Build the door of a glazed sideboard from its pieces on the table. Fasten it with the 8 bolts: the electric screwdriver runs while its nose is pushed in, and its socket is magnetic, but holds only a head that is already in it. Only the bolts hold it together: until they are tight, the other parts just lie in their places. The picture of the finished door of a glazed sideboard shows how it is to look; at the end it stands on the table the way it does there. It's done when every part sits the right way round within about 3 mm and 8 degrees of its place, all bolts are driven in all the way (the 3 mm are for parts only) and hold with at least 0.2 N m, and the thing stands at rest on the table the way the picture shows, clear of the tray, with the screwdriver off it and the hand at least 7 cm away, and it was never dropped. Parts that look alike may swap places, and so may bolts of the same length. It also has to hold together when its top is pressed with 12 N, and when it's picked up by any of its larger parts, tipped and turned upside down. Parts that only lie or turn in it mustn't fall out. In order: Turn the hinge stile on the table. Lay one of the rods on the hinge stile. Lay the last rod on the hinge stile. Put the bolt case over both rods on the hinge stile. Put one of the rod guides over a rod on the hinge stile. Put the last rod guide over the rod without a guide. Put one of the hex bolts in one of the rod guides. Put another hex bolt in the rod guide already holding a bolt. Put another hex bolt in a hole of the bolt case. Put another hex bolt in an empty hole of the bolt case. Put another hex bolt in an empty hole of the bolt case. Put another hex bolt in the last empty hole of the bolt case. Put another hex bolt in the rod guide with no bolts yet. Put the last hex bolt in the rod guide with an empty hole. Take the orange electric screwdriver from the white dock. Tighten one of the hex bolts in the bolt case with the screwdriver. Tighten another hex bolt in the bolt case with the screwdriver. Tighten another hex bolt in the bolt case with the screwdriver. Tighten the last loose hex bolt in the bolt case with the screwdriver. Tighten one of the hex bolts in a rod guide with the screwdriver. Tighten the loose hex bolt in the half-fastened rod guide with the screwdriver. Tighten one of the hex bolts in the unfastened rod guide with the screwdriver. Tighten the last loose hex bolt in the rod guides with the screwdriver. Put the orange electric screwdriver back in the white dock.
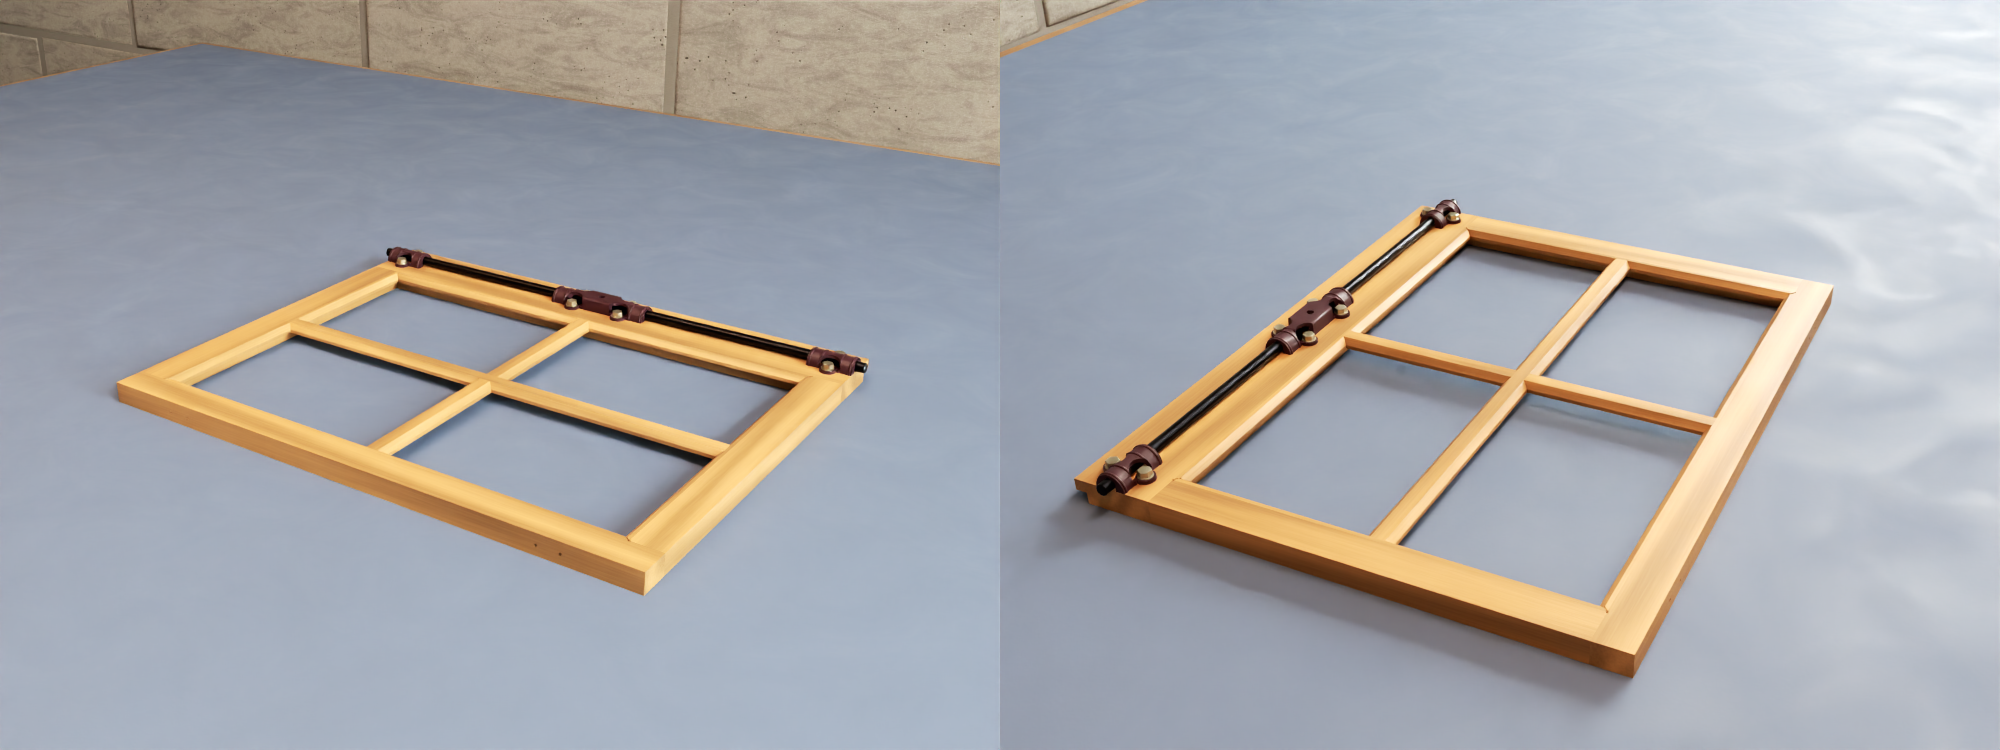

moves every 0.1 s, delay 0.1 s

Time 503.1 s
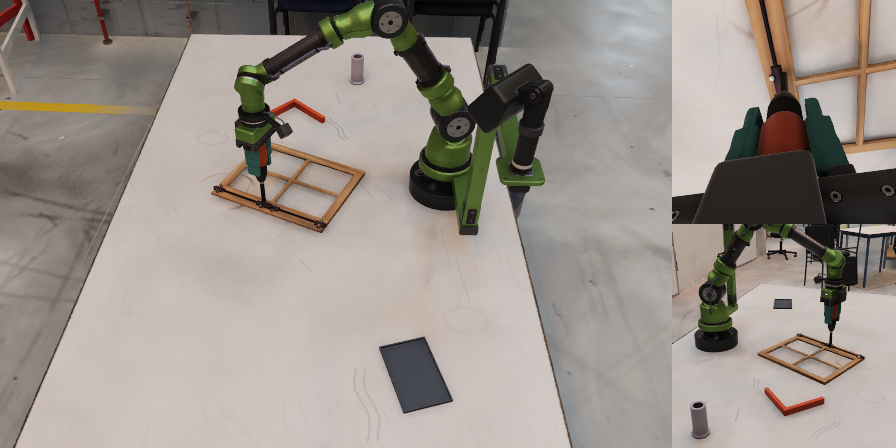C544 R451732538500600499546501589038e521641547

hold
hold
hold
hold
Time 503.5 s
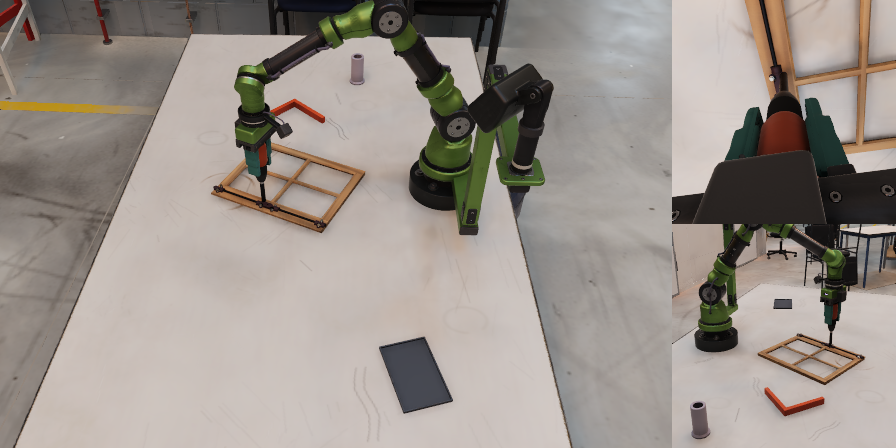C544 R451732538500600499546501589038e521641547

hold
hold
hold
hold
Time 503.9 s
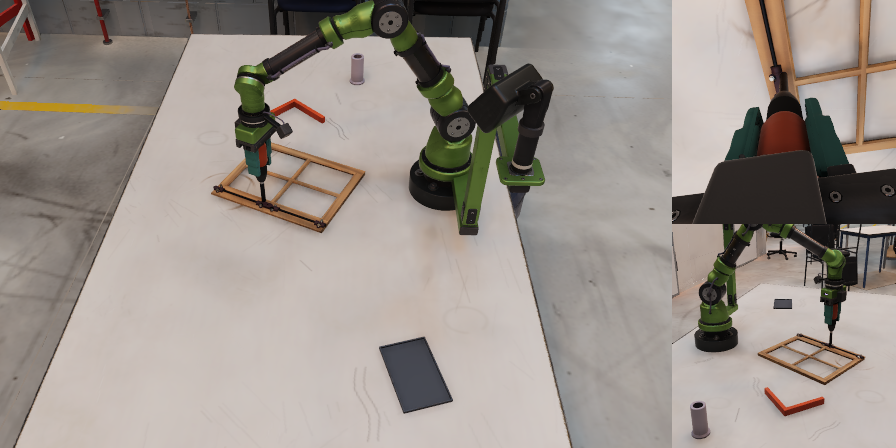C544 R451732538500600499546501589038e521641547

hold
hold
hold
hold
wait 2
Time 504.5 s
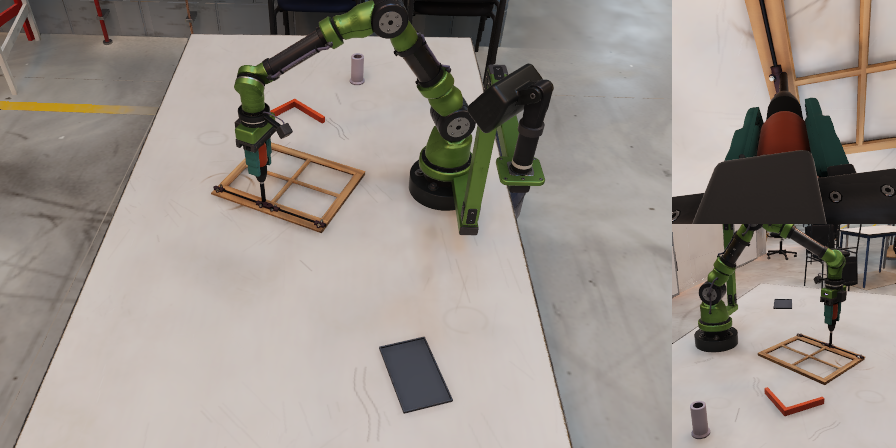C544 R451732538500600499546501589038e521641547

hold
hold
hold
hold
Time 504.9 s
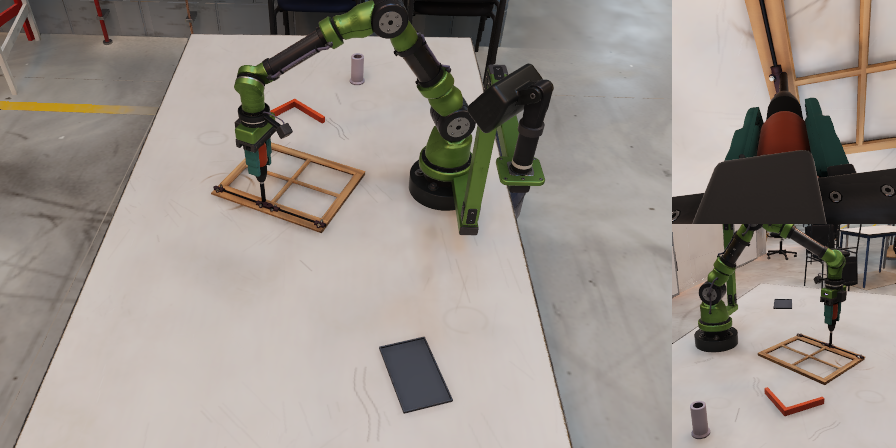C544 R451732538500600499546501589038e521641547

hold
hold
hold
hold
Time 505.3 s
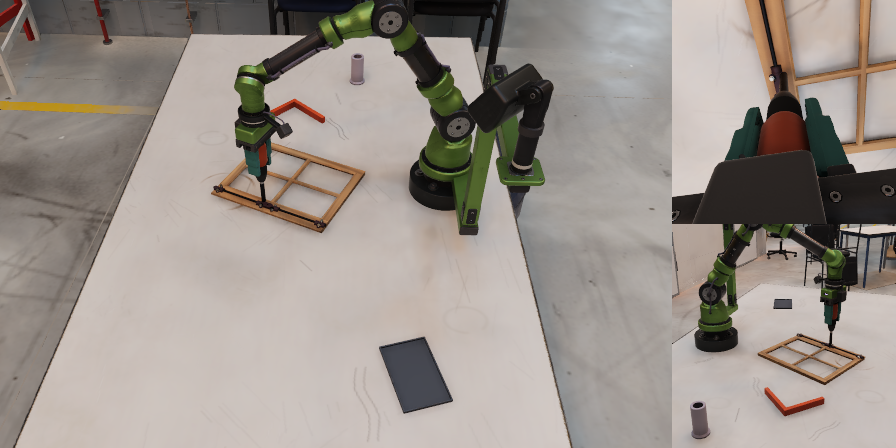C544 R451732538500600499546501589038e521641547

R500504500
R500500500
R500496500
R501493500
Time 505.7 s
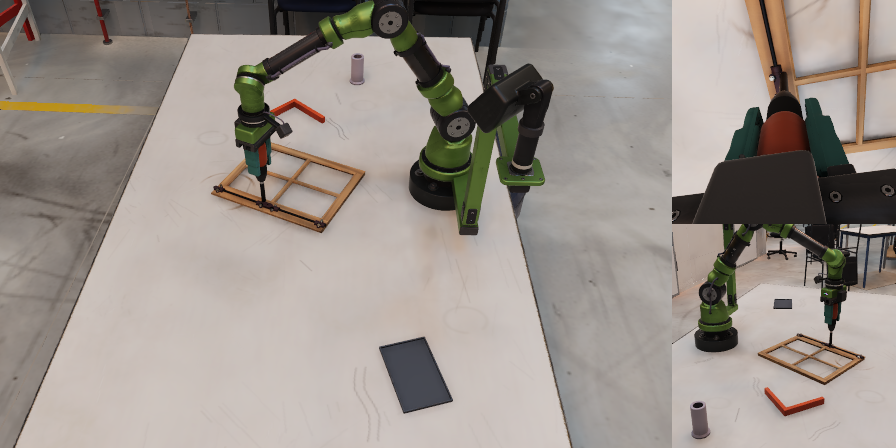C544 R451731538500600499546501589038e522641547

R501490500
R500486499
R498488502
R496493507
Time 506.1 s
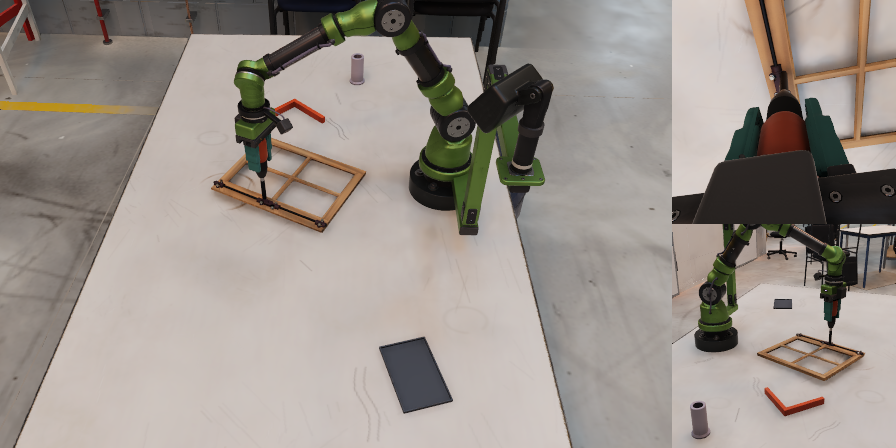C544 R452727538500600500546500589038e523640547

R495497508
hold
hold
hold
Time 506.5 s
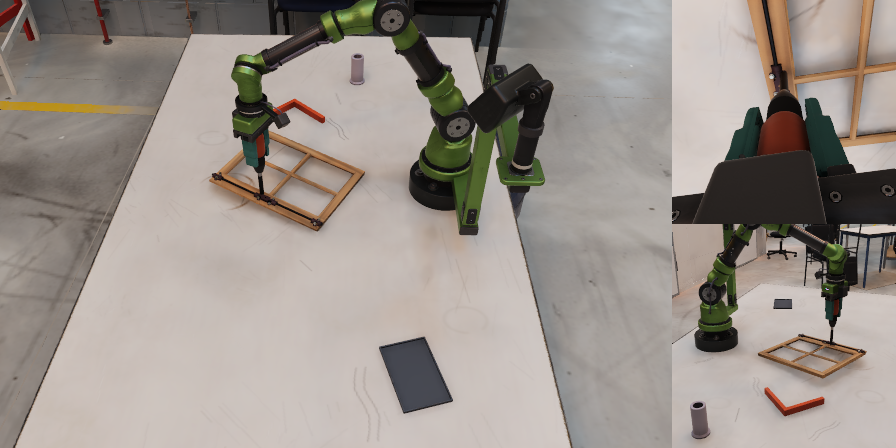C544 R450727540500600500546500589038e522641547

hold
hold
hold
hold
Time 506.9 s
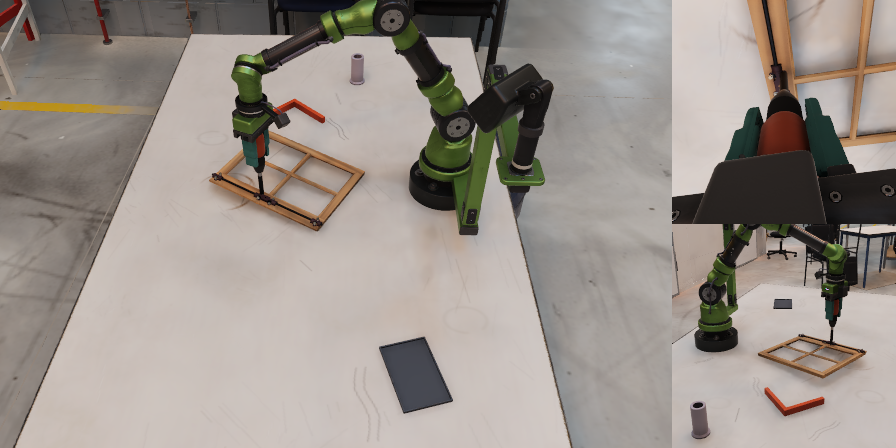C544 R450727540500600500546500589038e522641547

hold
hold
hold
hold
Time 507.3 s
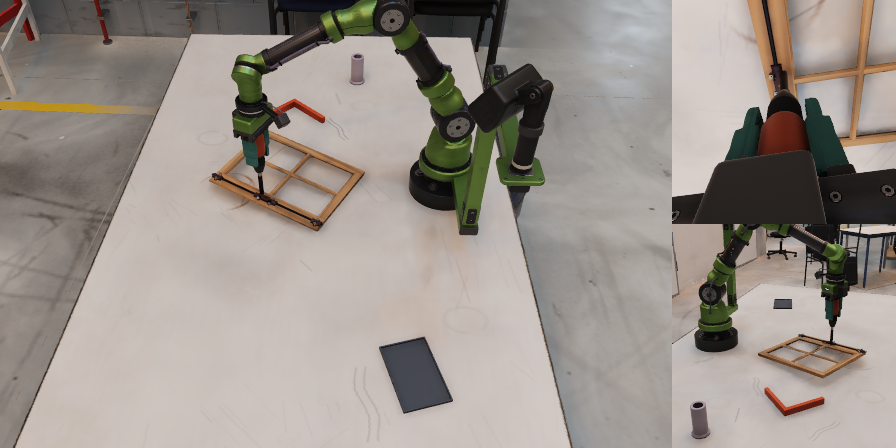C544 R450727540500600500546500589038e523641547

hold
hold
hold
hold
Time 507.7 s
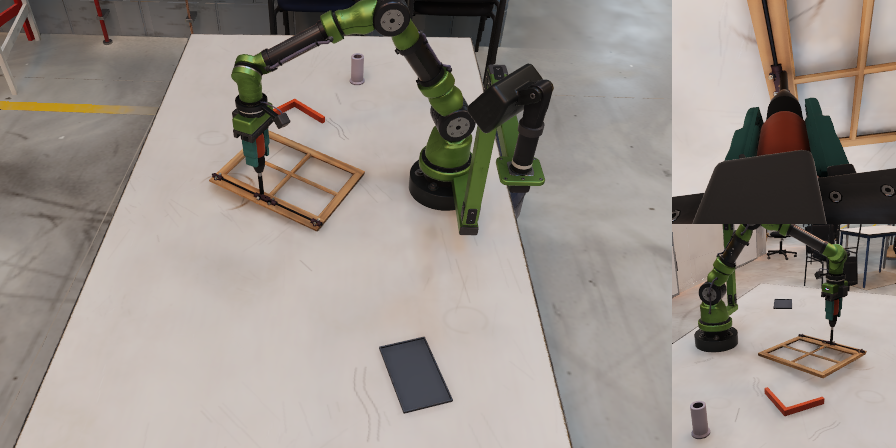C544 R450727540500600500546500589038e522641547

hold
hold
hold
hold
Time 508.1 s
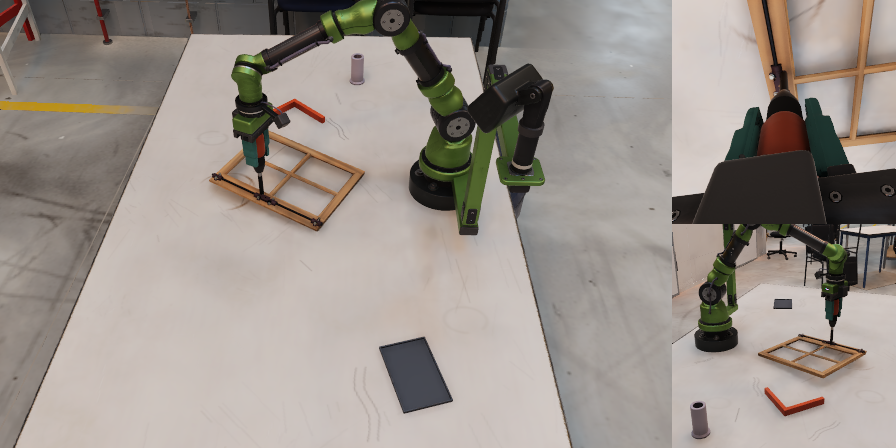C544 R450727540500600500546500589038e523641547

hold
hold
hold
hold
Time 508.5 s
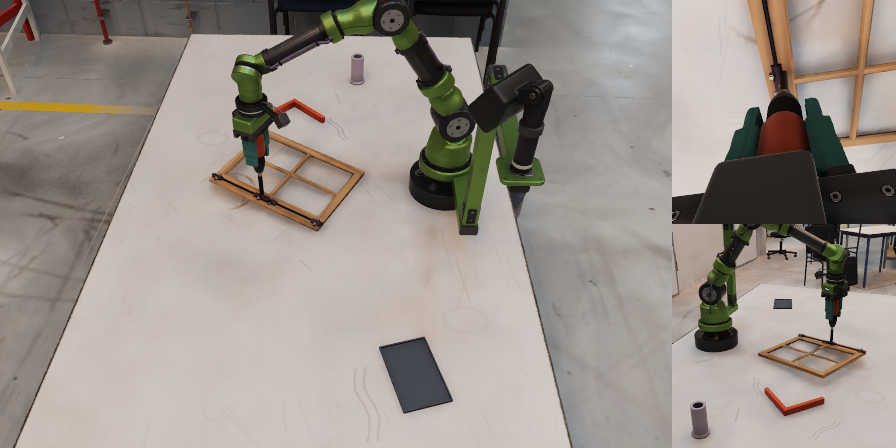C544 R450727540500600500546500589038e523641547

hold
hold
hold
hold
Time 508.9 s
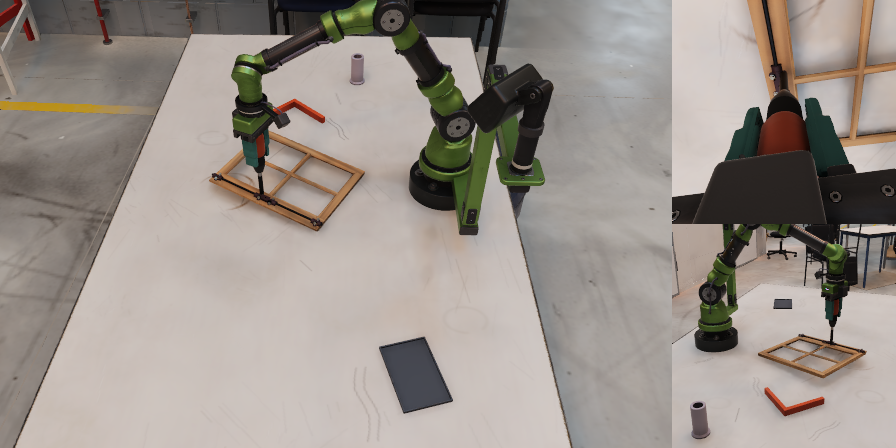C544 R450727540500600500546500589038e523641547

hold
hold
hold
hold
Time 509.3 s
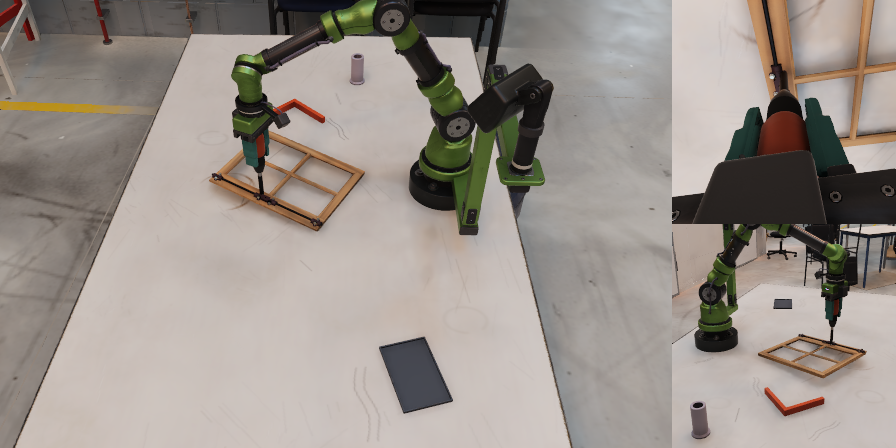C544 R450727540500600500546500589038e523641547

hold
hold
hold
hold
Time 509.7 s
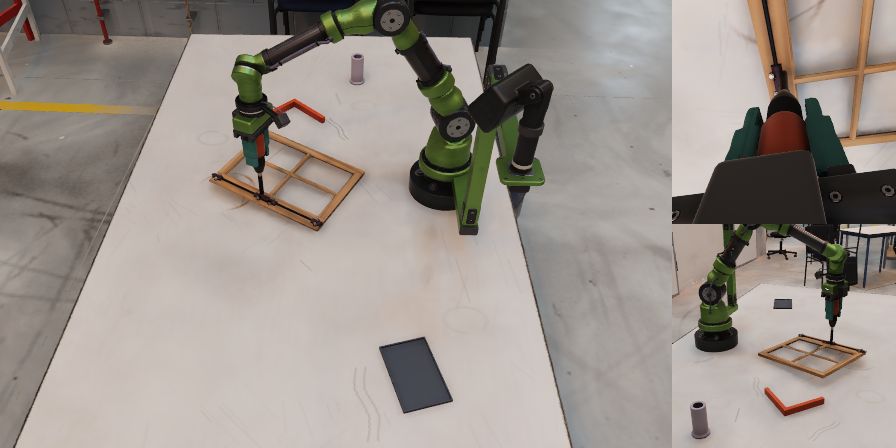C544 R450727540500600500546500589038e523641547

hold
hold
hold
hold
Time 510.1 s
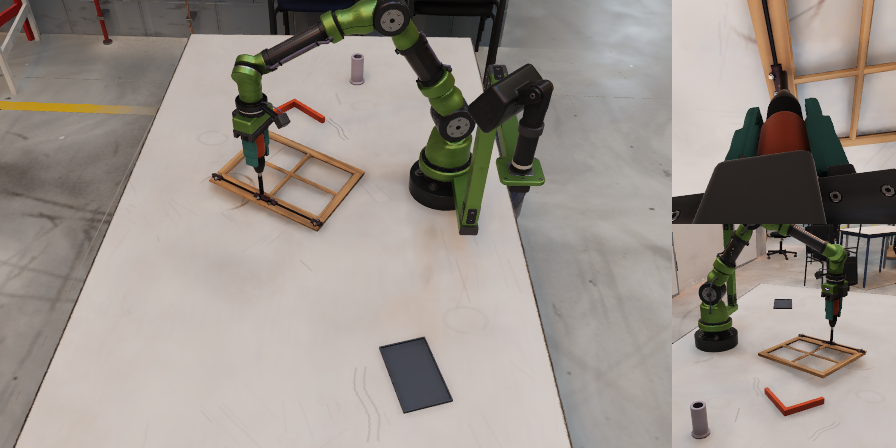C544 R450727540500600500546501589038e523641547

hold
hold
hold
R500499500
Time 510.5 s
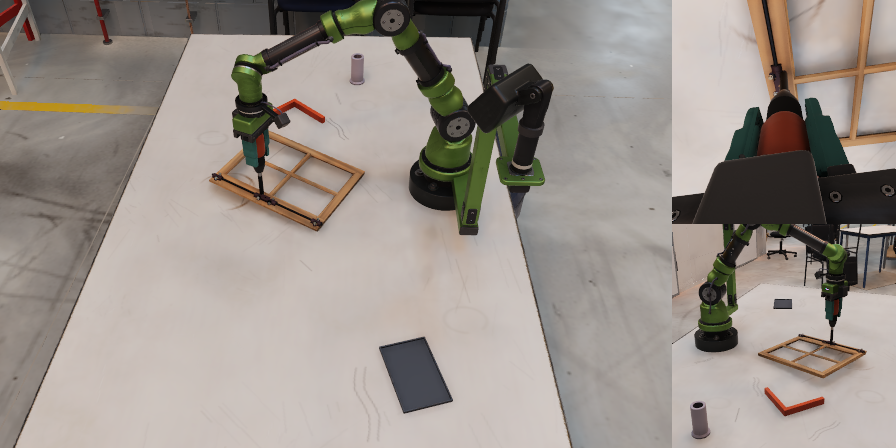C544 R450727540500600500546500589038e523641547

R500501500
R500503500
R500503500
R500503500
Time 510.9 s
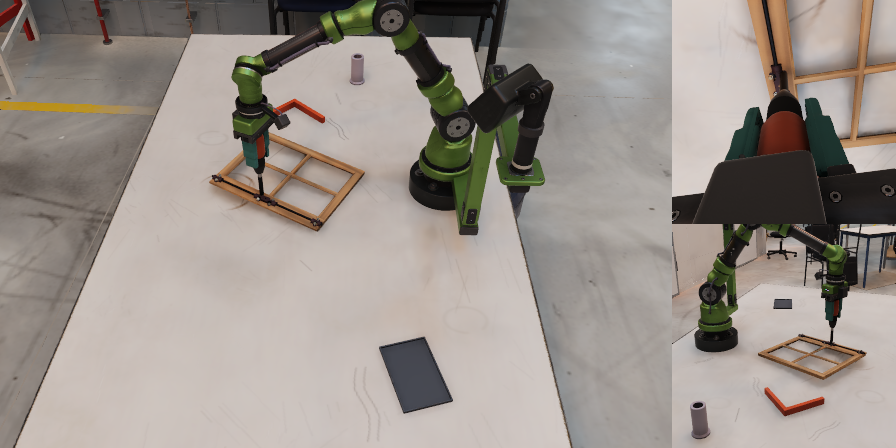C544 R450728540500600499546501589038e522641547

R501503500
R501503500
R500503500
R499502500
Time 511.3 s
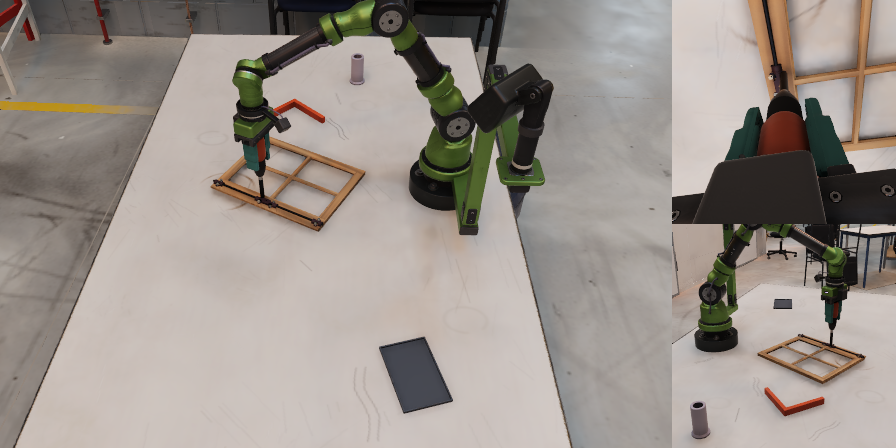C544 R450730540500600500546500589038e521641547

R500501500
R500499500
hold
hold
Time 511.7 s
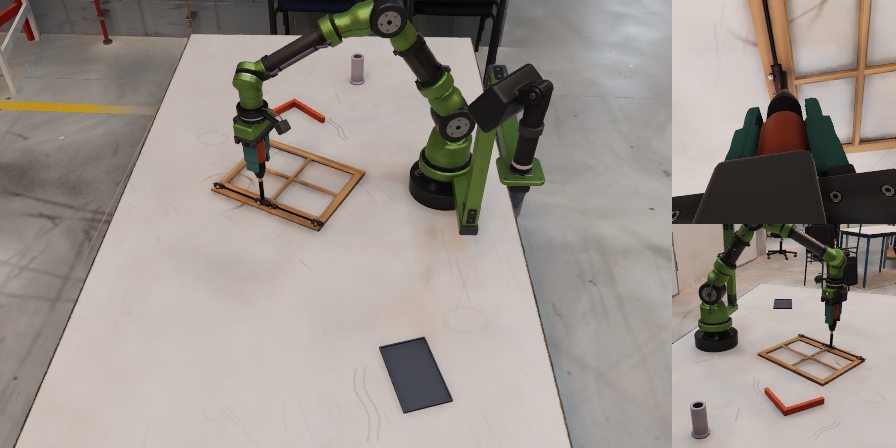C544 R450731540500600500546500589038e521642547

hold
hold
hold
hold
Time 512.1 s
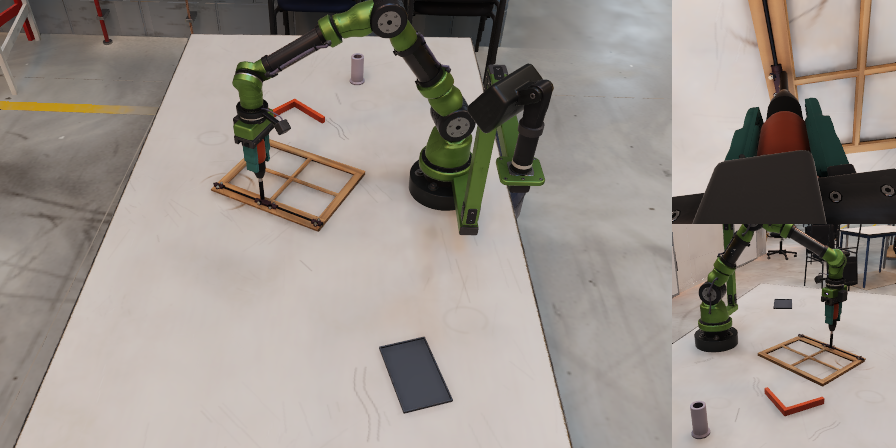C544 R450731540500600500546500589038e521642547

hold
hold
hold
hold
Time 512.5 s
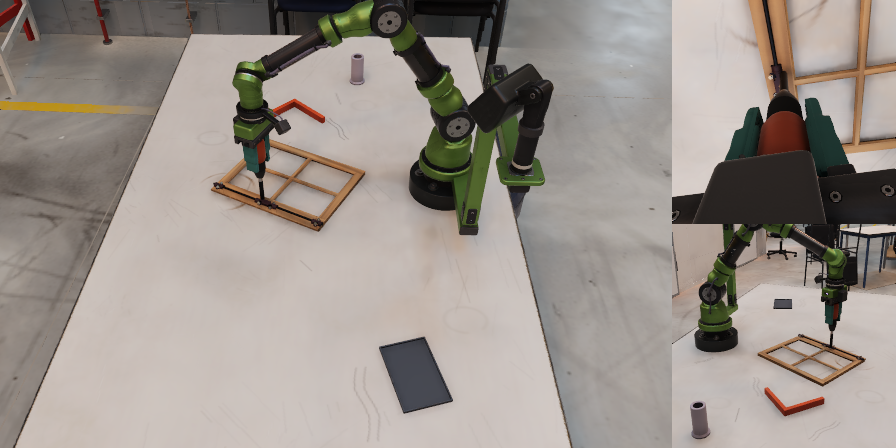C544 R450731540500600500546500589038e521642547

hold
hold
hold
hold
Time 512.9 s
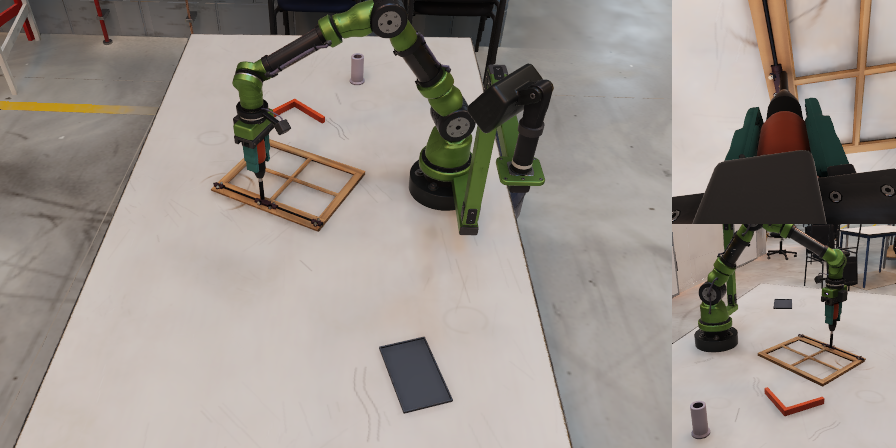C544 R450731540500600500546500589038e521642547

hold
hold
hold
hold
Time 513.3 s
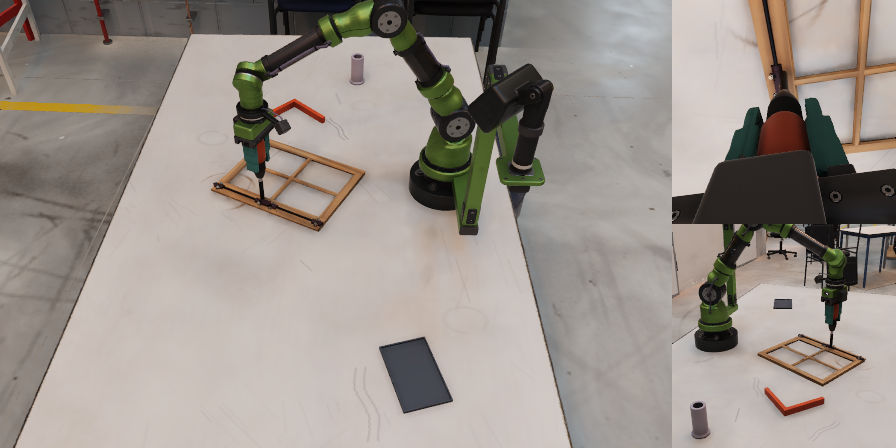C544 R450731540500600500546501589038e521642547

hold
hold
hold
hold
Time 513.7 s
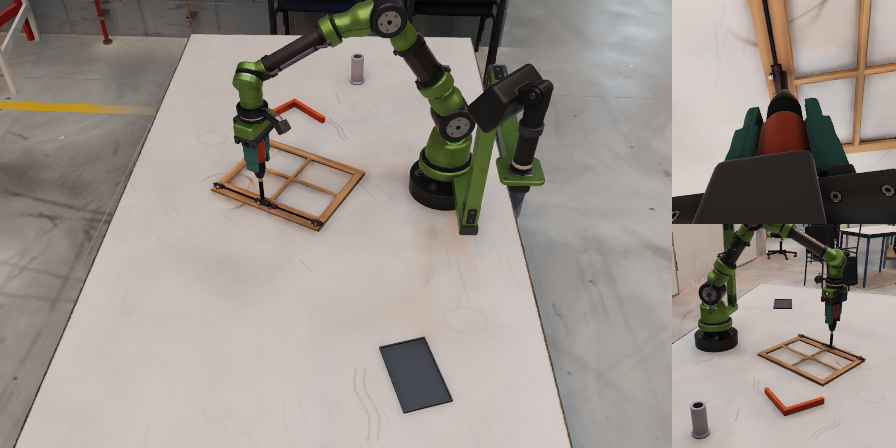C544 R450731540500600500546501589038e521642547

hold
hold
hold
hold
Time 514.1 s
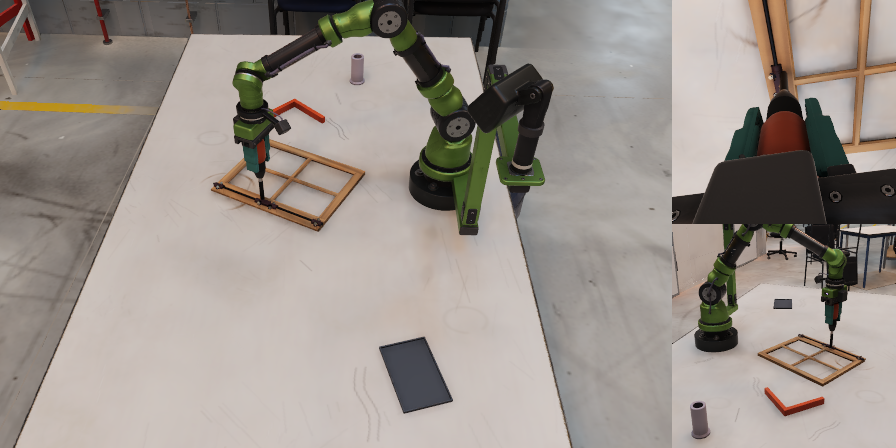C544 R450731540500600500546501589038e521642547

hold
hold
hold
hold
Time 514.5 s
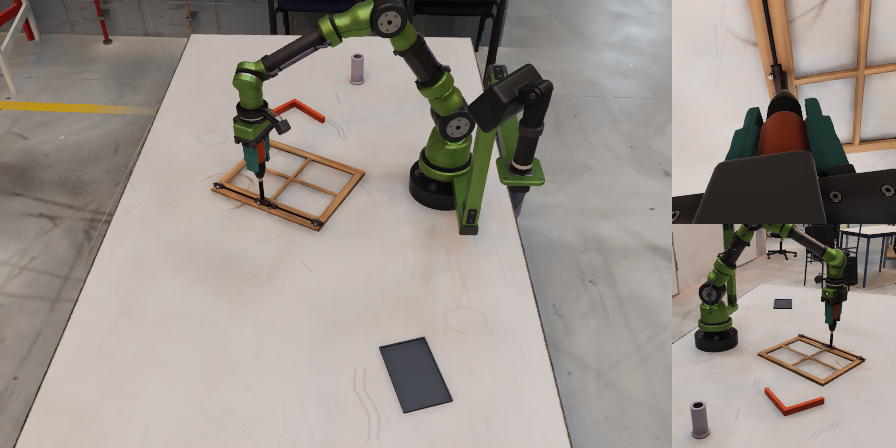C544 R450731540500600500546501589038e521642547

hold
hold
hold
hold
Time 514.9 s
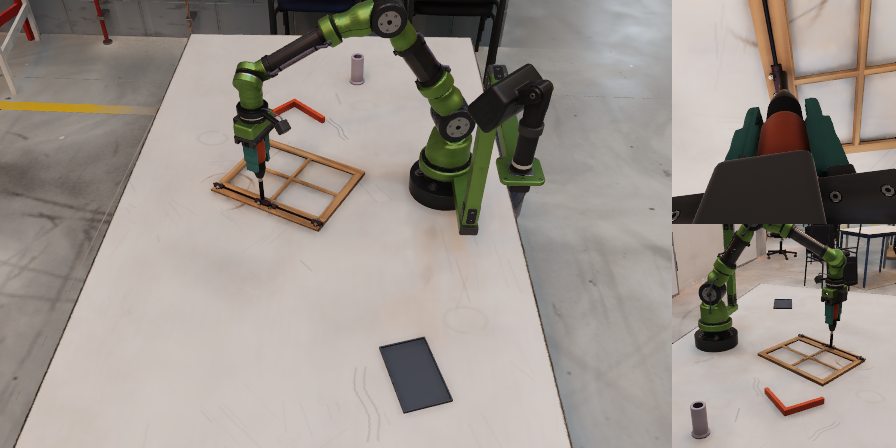C544 R450731540500600500546501589038e521642547

hold
hold
hold
hold
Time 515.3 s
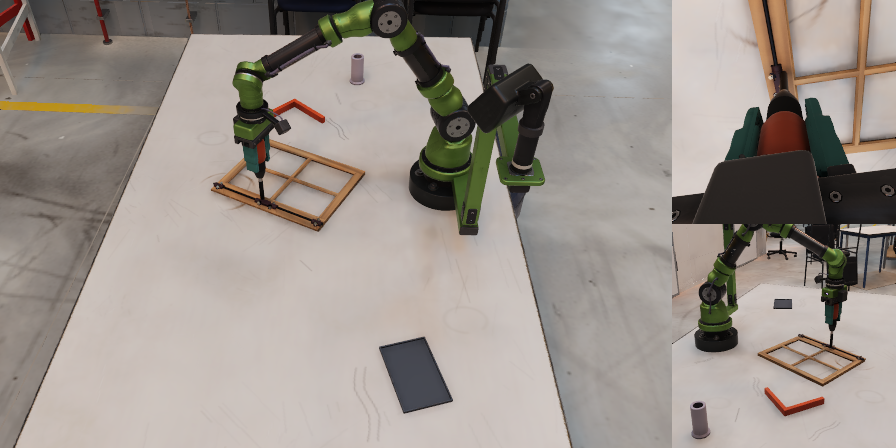C544 R450731540500600500546501589038e521642547

hold
hold
hold
hold
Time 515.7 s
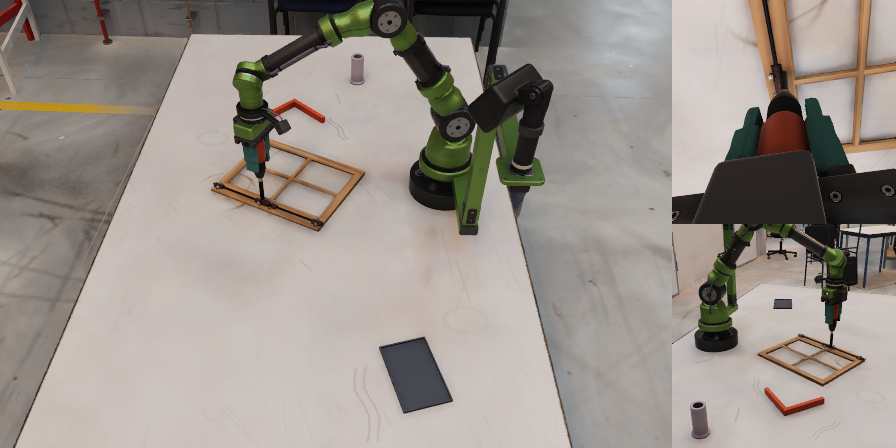C544 R450731540500600500546501589038e521642547

hold
hold
hold
hold
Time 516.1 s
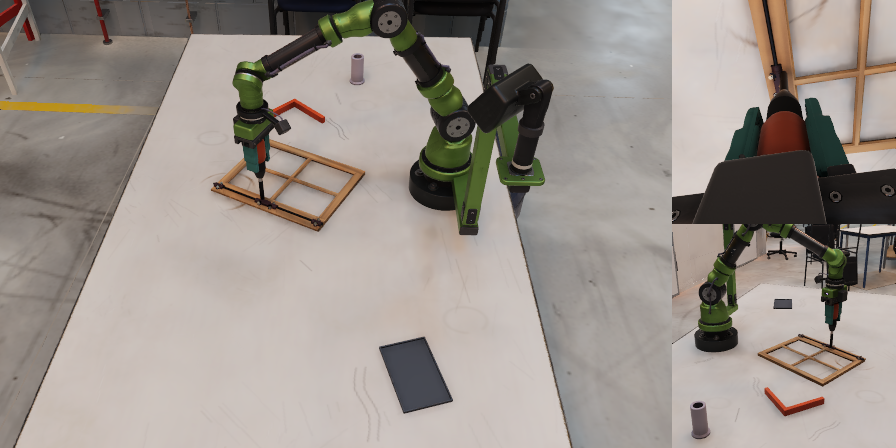C544 R450731540500600500546501589038e521642547

hold
hold
hold
hold
hold
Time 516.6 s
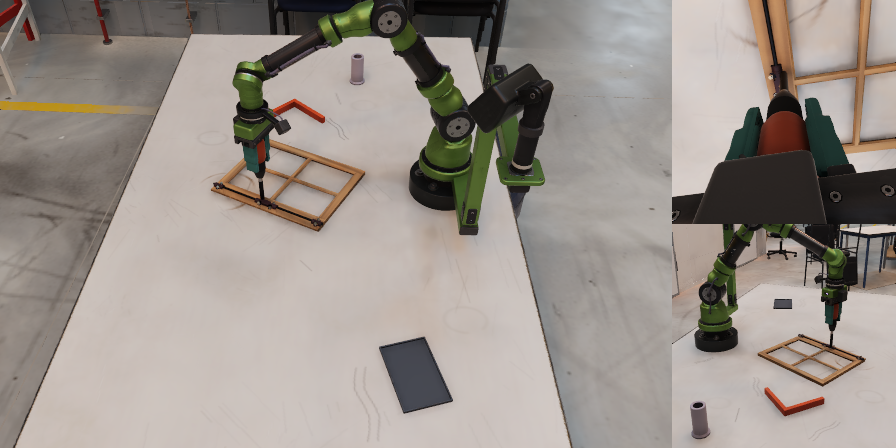C544 R450731540500600500546501589038e521642547

hold
hold
hold
hold
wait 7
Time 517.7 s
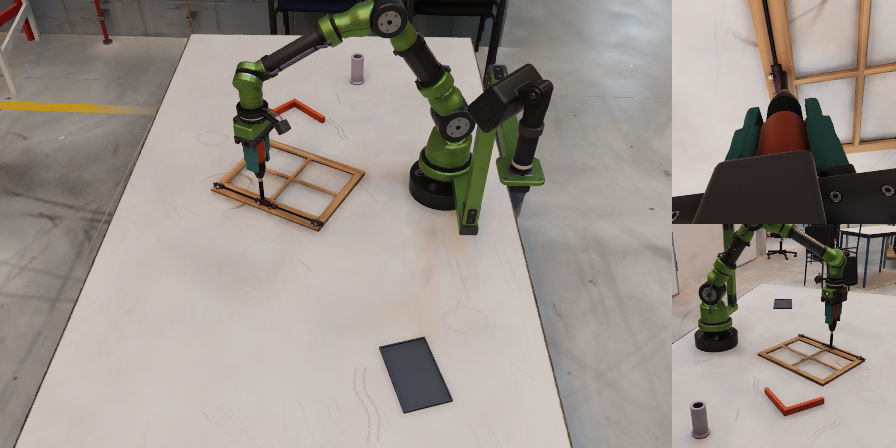C544 R450731540500600500546501589038e521642547

hold
hold
hold
hold
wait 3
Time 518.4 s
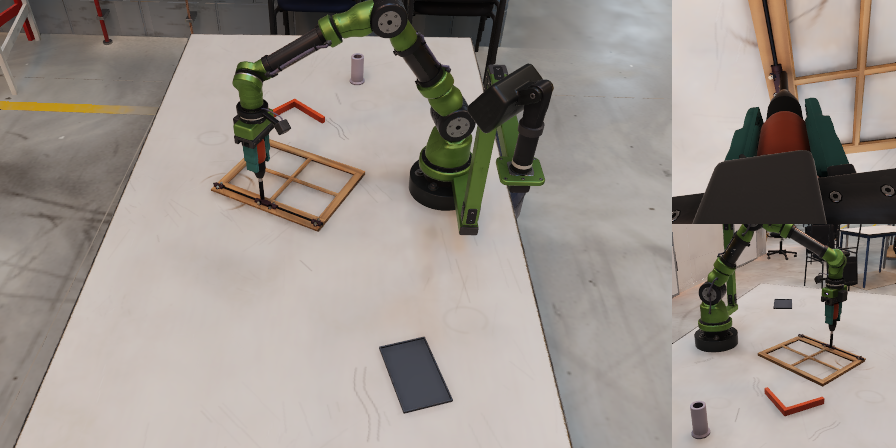C544 R450731540500600500546501589038e521642547

hold
hold
hold
hold
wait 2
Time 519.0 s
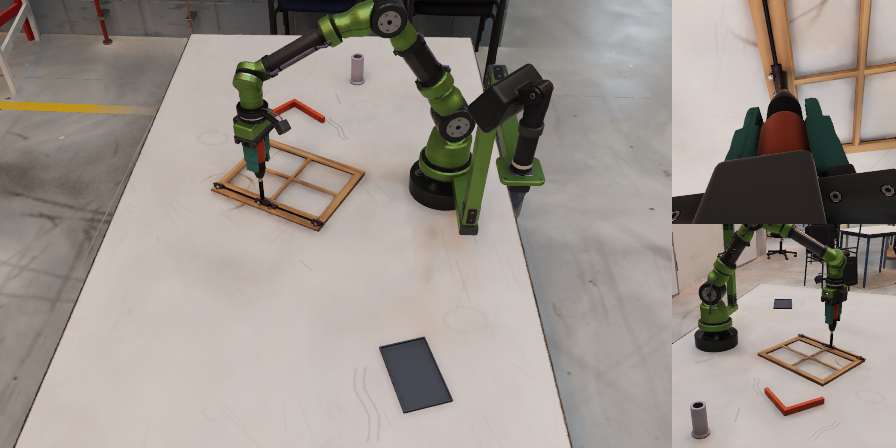C544 R450731540500600500546501589038e521642547

hold
hold
hold
hold
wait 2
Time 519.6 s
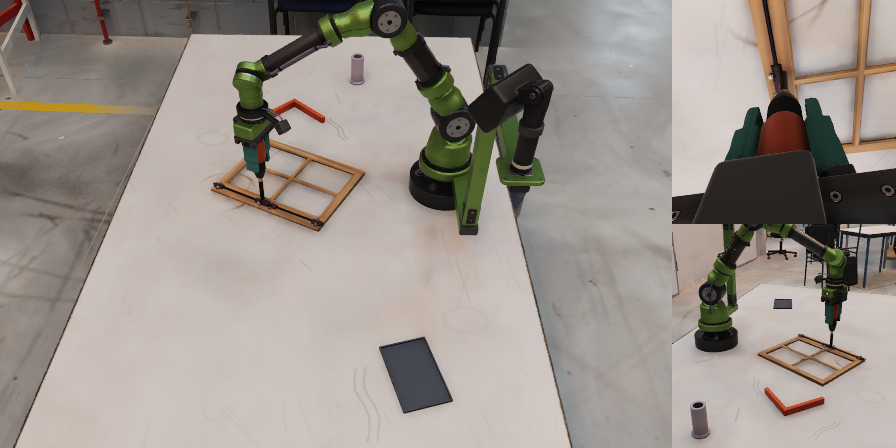C544 R450731540500600500546501589038e521642547

hold
hold
hold
hold
hold
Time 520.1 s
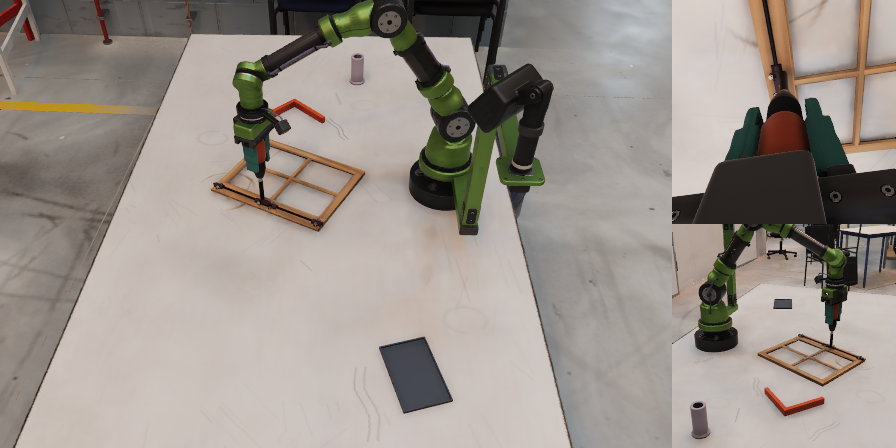C544 R450731540500600500546501589038e521642547

R501498500500500501500
R503498502498500503500
R505499504497500506500
R507499505496500508500
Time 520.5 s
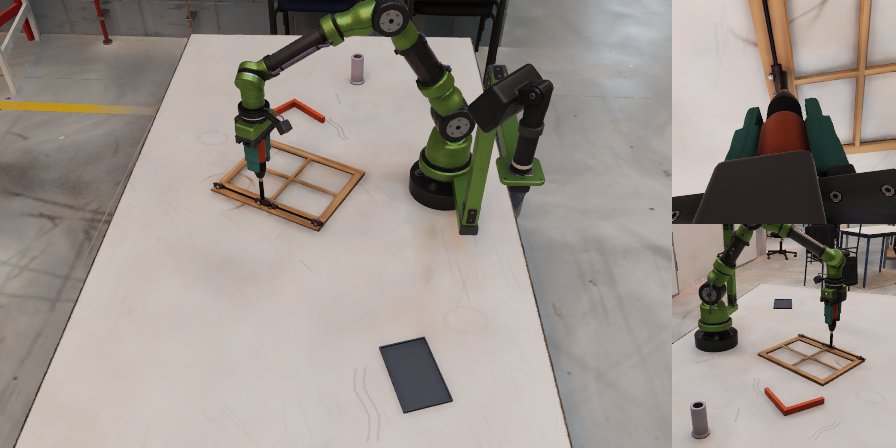C544 R451731541496600498546504589038e524640549

R508500505495499509500
R508500505495500509500
R508500505495500509500
R508501505495500509500
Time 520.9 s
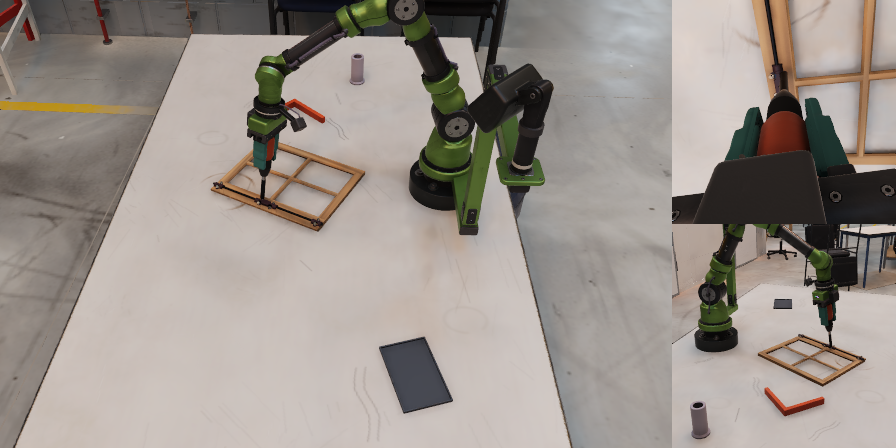C544 R455731543483598490544517588038e533635552

R508501505495500509500
R508501505496500508500
R507501505496500508500
R507501504495500507500
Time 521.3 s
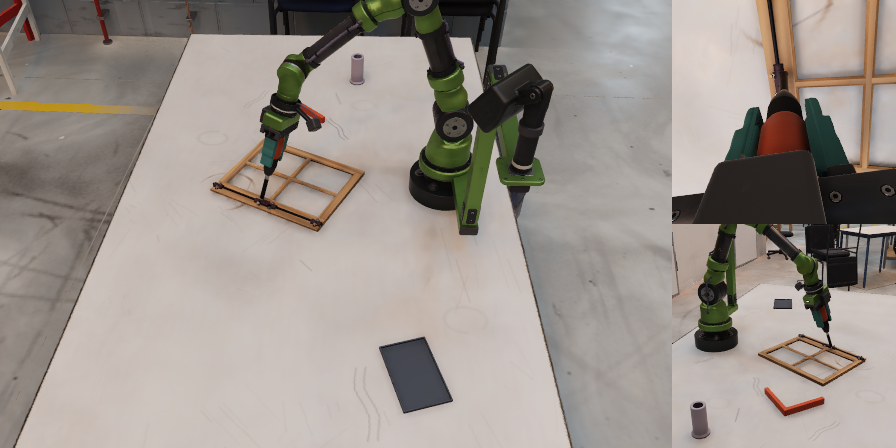C544 R458732545470594482541529586038e540633555

R506500504496500507500
R505498503497500505500
R503494501
R500491499500500499500
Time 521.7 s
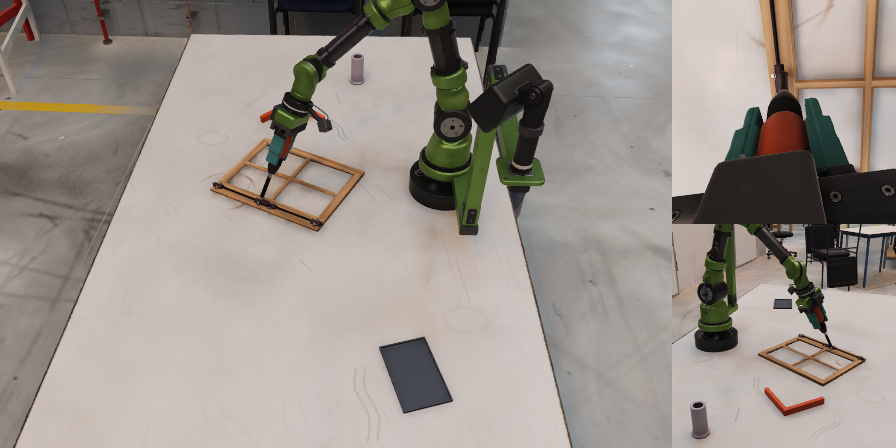C544 R460731546461589477538538585038e544632556

R497489497503501495500
R490489495507502488500
R483491493511502481500
R481494495512502480500
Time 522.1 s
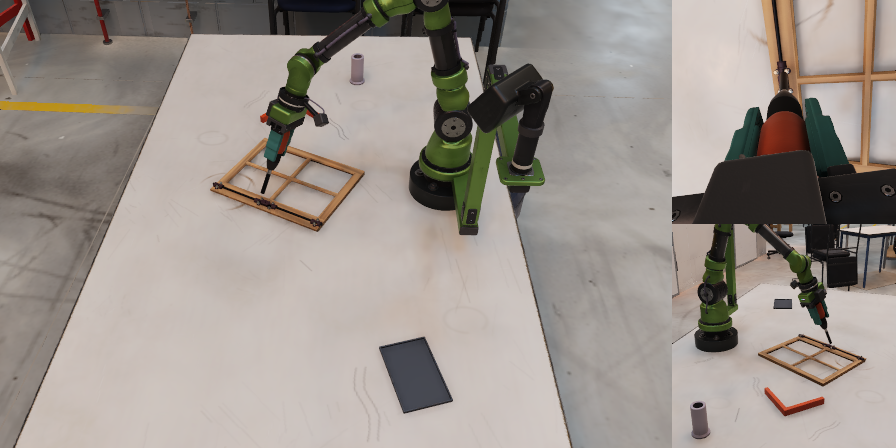C544 R457727545473595484543526586037e537634553

R482497497511502482500
R486499498508501486500
R490499498505501491500
hold
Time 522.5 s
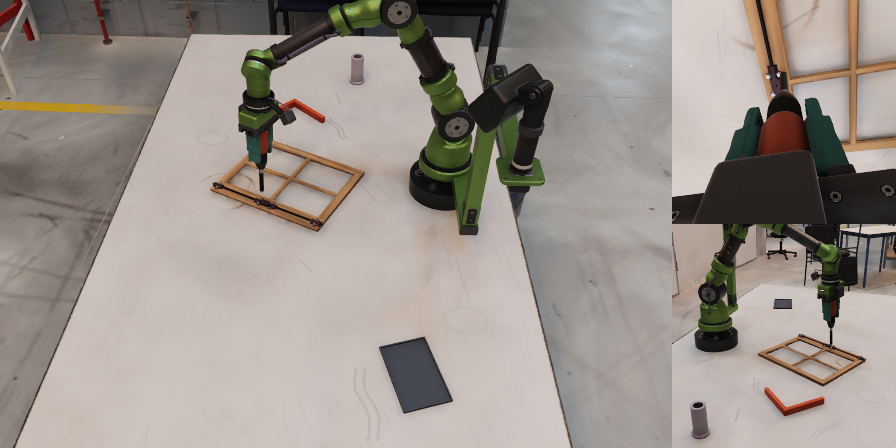C544 R450726543498600499549502587038e523640549

R498499499500500499500
hold
R500499500
hold
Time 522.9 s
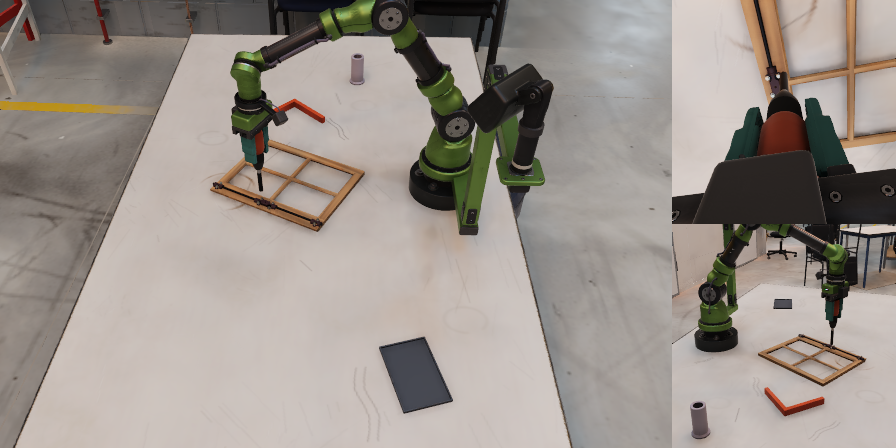C544 R450726543500600500549500587038e522641549

hold
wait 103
R500502497
R501505493
R501507493
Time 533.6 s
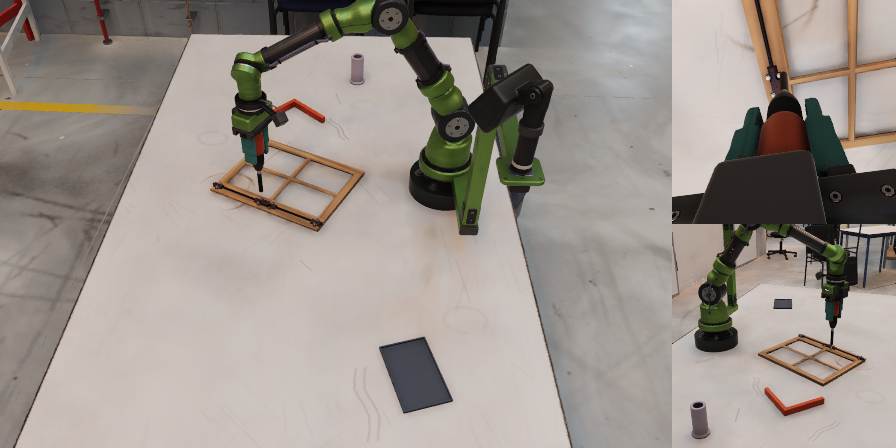C544 R450728542500600500549500587038e522641549

R500507495
hold
R500501499
hold
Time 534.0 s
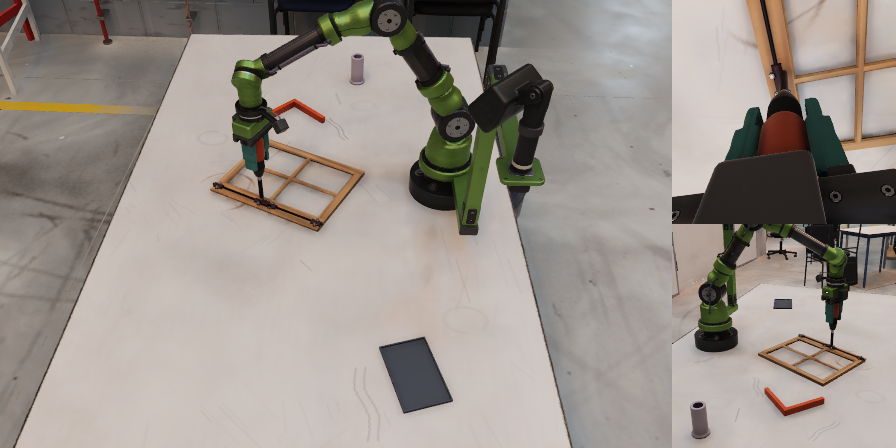C544 R450730540500600500549501587038e521642548

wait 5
R500499501
R500500501
R500501501
R500501500
R500501500
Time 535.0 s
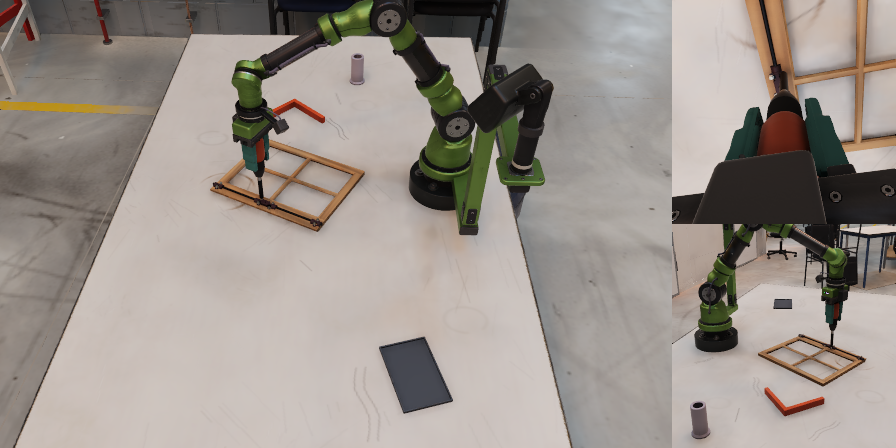C544 R450730541500600500549501587038e521642548

hold
R501502500
hold
hold
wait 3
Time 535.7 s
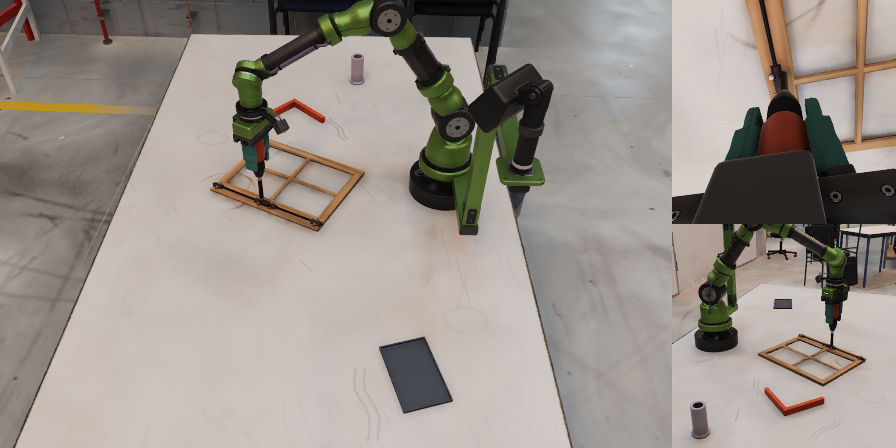C544 R450730541499600500549501587038e521642548

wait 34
R500501500
hold
R500501499
hold
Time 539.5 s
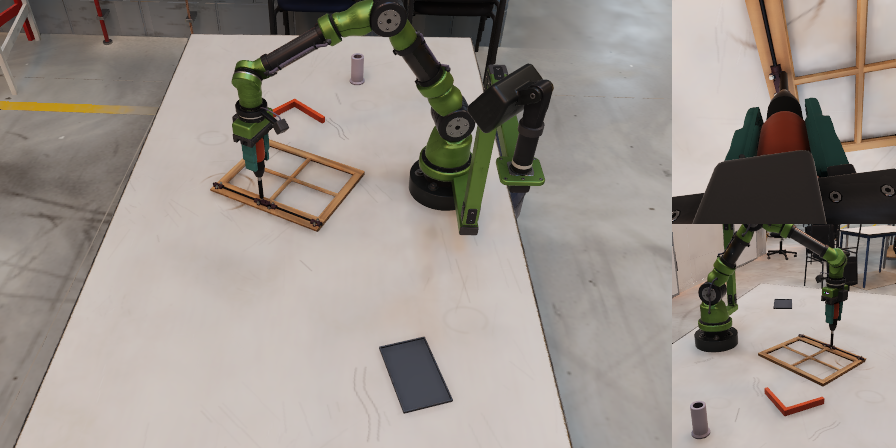C544 R450730541500600500549500587038e521642548

hold
hold
R500500500
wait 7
R501500501
R502500501
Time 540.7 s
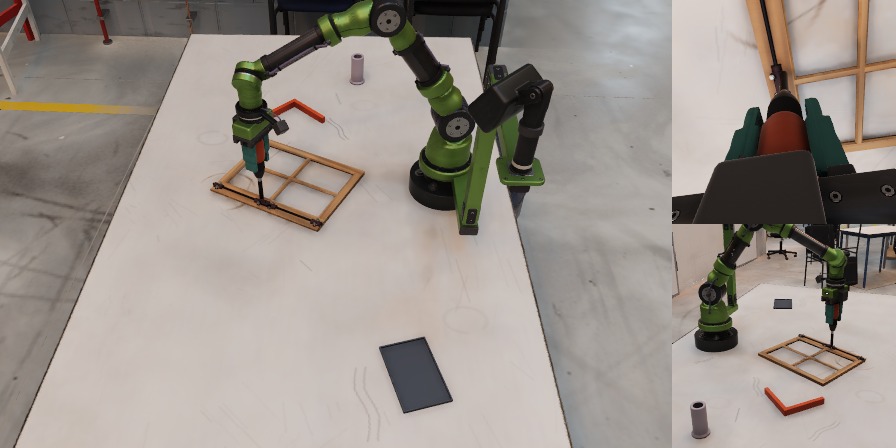C544 R450730540499600499549501587038e521642548

hold
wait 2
R501501501
hold
R501502501
